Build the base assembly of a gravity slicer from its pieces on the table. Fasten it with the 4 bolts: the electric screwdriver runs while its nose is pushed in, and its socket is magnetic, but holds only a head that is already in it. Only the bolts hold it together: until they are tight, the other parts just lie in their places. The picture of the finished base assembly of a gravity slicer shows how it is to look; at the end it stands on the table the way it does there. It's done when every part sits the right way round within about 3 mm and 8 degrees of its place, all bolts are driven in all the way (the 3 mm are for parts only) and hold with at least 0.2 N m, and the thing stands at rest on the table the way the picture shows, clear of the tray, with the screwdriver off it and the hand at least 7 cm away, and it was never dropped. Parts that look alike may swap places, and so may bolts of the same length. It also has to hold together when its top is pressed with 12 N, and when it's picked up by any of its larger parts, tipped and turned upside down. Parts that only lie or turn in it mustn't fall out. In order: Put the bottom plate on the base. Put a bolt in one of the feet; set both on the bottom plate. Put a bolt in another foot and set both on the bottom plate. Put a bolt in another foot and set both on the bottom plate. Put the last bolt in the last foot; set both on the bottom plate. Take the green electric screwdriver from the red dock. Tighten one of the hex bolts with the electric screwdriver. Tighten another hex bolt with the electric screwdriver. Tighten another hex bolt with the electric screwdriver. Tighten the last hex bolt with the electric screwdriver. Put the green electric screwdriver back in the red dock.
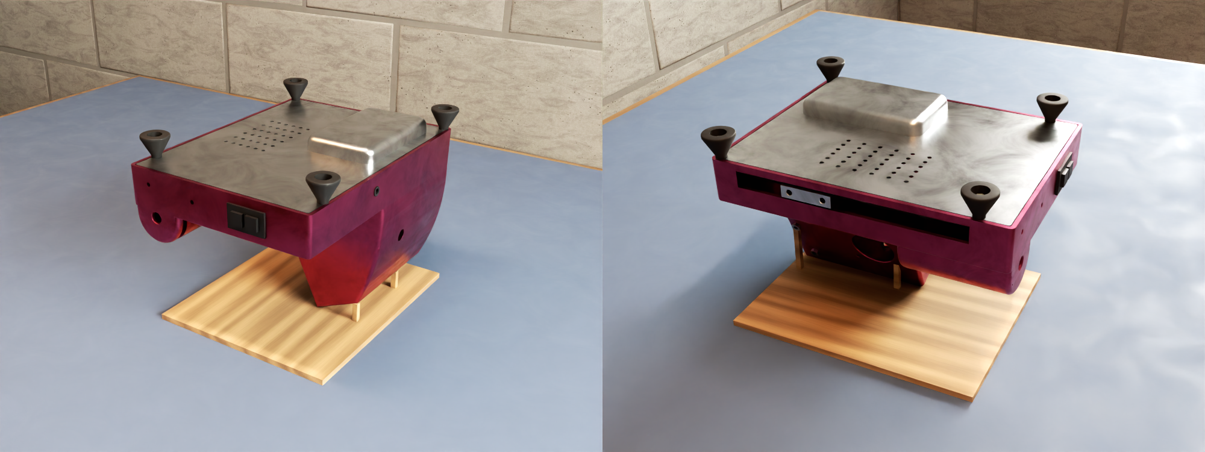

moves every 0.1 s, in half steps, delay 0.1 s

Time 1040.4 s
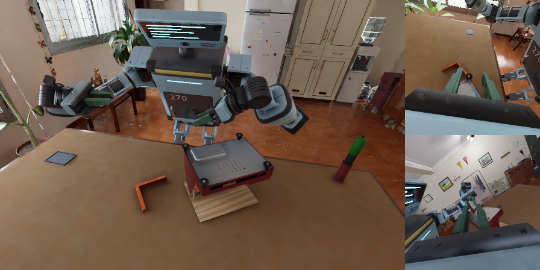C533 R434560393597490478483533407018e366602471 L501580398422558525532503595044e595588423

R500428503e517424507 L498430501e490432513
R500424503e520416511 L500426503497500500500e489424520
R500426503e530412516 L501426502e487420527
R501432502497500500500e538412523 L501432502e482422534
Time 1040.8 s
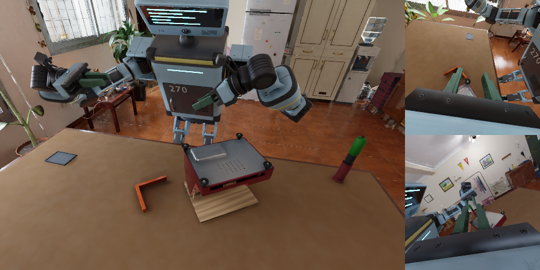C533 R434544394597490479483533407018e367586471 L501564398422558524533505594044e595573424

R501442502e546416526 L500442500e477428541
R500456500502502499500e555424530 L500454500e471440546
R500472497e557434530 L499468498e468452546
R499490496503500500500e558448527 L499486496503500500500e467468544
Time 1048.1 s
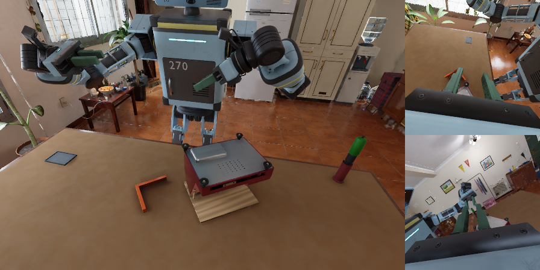C533 R434532393597490478483534408018e377570475 L504553398423559525533503594046e591559433

L589508508494500481500
L605512512493500477500
L610512514492500478500
L608512512493500480500
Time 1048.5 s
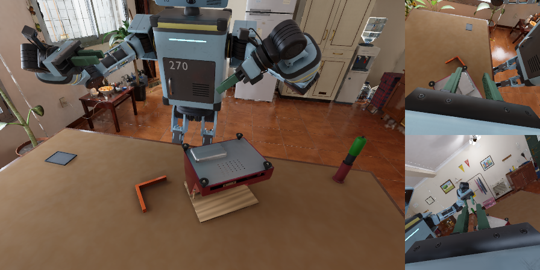C533 R434532393597490479483534407018e377570475 L525555400432570521533503594048e604555440

L607512511494502481500
L605514512496502483504
L604518511497500484500
L604520511497500484500
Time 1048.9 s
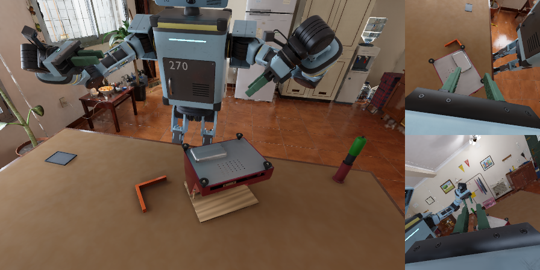C533 R434532393597490478483534408018e377570475 L548558402442579518534503594052e615552449

L606520509495500485500
L607518508495500485500
L606518509495502485500
L605520512495502485500
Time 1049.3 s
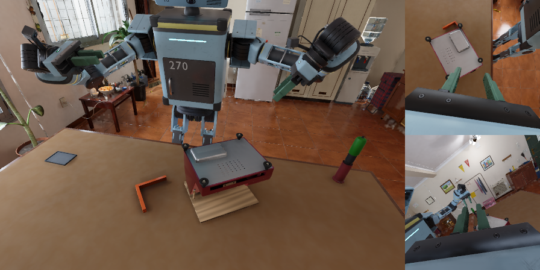C533 R434532393597490478483534408018e377570475 L571562403450585516534503594052e623549459

L605520512495500485505
L604520513495500485500
L604520513495500485503
L605520512495500485500
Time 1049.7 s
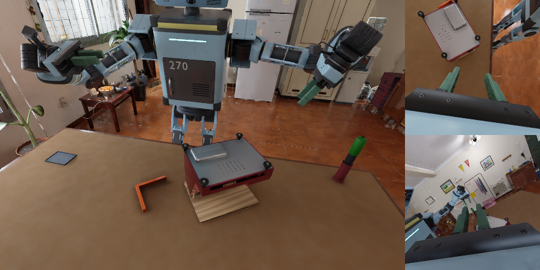C533 R434532393597490478483534408018e377570475 L593566406459590512535503594055e630545469

L604520511495500485500
L604522511497500484500
L606522509497500484500
L604524511495500485500
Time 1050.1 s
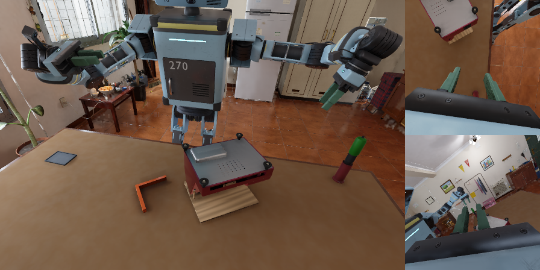C533 R434532393597490478483534408018e377570475 L616571408469595510535502594055e633542476

L604526511495500485504
L604528511496500483500
L604530508494500481497
L603536506494500481500
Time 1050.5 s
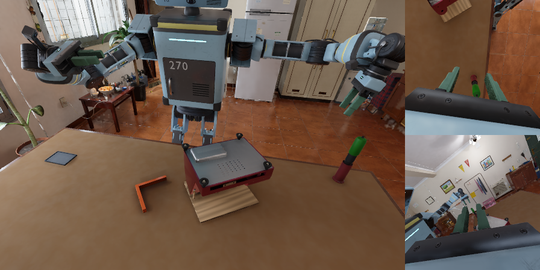C533 R434532393597490478483534408018e377570475 L639577410480598506535501594059e634539480

L600542506494502481500
L590546507493502480507
L578548504493500480500
L561550503494500484500
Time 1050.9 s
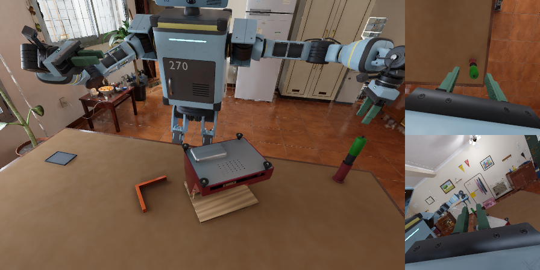C533 R434532393597490478483534408018e377570475 L658586411494600502536501593056e635539482

L544552502495500488500
L528544499
L516532500499500496500
L506518500
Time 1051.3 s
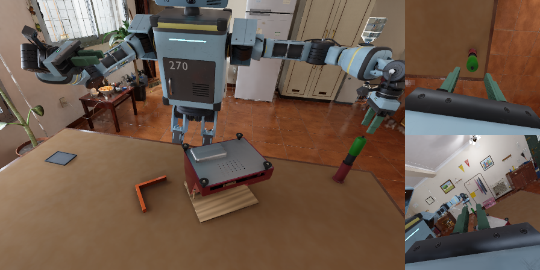C533 R434532393597490478483534408018e377570475 L665596411499600500536501593056e635540482

L501506502
L500500500
hold
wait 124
L500512500
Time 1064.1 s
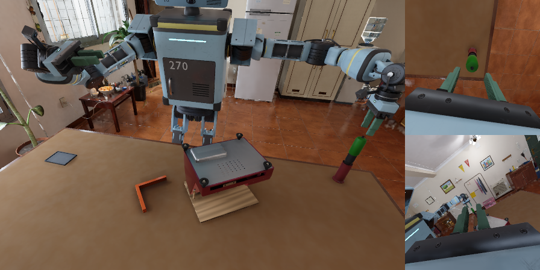C533 R434532393597490479483534408018e377570475 L666596411500600500536500593056e635540482

L502526499500500500503
L502546499
L500560500500500500495
L500568500
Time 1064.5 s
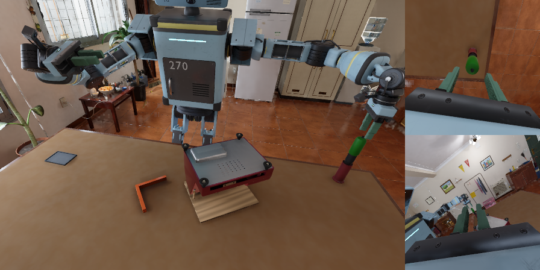C533 R434532393597490479483534408018e377570475 L666604411500600500536500593059e634541481

L499570498
L499564498
L499554498
L500538500
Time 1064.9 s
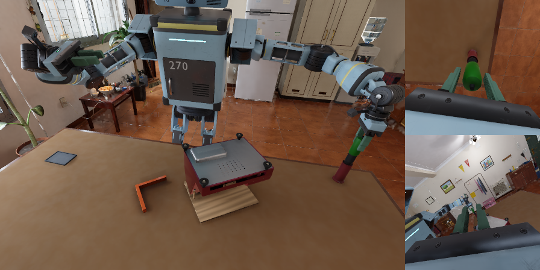C533 R434532393597490478483534408018e377570475 L666618411500600500536500593053e633546479

L500524500
L500512500
hold
hold
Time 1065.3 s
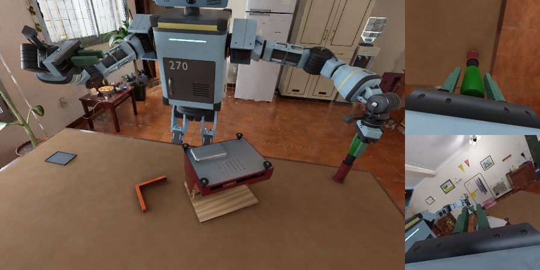C533 R434532393597490479483534407018e377570475 L665623411500600500536501593053e633547478

L500500500500500500460
L500500500500500500460
L500500500500500500460
L500500500500500500462
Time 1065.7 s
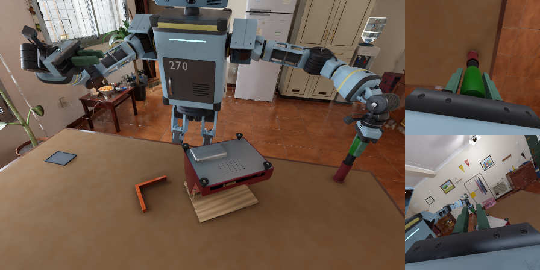C533 R434532393597490479483534408018e377570475 L666623411500600500536500593038e633547478

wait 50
L500498500
L499484498
L499466498
L503442500
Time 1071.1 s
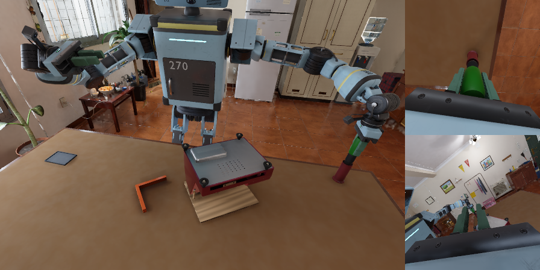C533 R434532393597490479483534408018e377570475 L665621411500600500536500593038e633546479

L503426503
L500420500
L502424499
L500424497
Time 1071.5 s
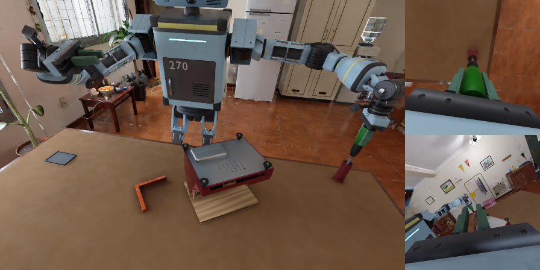C533 R434532393597490479483534407018e377570475 L666606411500600500536500593038e634541481

L497422497
L486416499
L473412502
L453416504
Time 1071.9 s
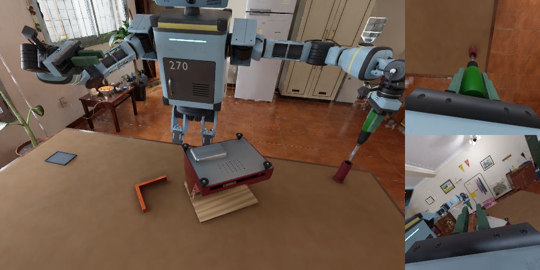C533 R434532393597490479483534408018e377570475 L664589411500600500536500593038e635538482

L433424505
L419436507e504486520
Re498500501 L412444508
L406456507
